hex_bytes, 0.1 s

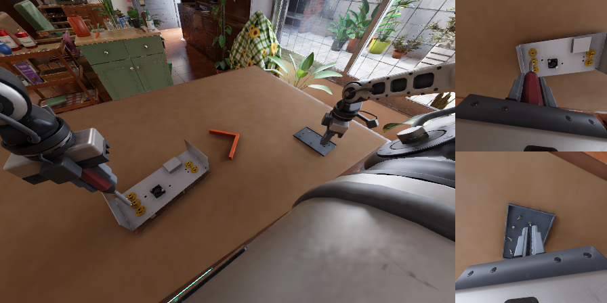R 386 438 423, 0 100 -1, -45 -1 -89, 6. L -275 298 162, 0 100 0, 90 0 43, 28. Base. Head -33 50. Camera 469, 0 77 64, 100 0 0

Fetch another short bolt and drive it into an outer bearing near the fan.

8017F783C7FF80080BED08017FC81D800800800FFB800800800800800
